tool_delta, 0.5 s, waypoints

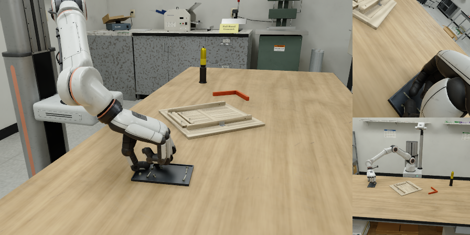R -69 405 704, 9 100 1, 98 -9 19, 0, tips 24 52 155, 26 82 157, 9 61 105, -14 57 94, -30 56 85. Base. Camera 1167, 0 34 94, 100 1 0

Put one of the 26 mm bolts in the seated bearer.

R500500503t500504499i500495500m499501500r500500500l500500500 B500500500
